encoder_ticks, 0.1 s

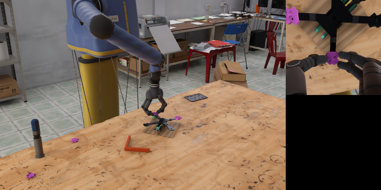R joints 89 25 -124 114 -59 -16 -77, 598 -83 50, 3 -1 -100, -31 -95 0, 26, tips 0 -27 159, 15 22 160, -15 22 160. Torso joints 817. Base. Camera 1870 -1275 893, -70 60 -38, 65 76 0
3065,2329,636,3342,1380,1865,1173,26,0,-27,159,15,22,160,-15,22,160,817,0,0,2048

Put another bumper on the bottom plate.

3065,2328,636,3342,1379,1865,1173,11,0,-25,158,15,20,159,-15,19,159,817,0,0,2048
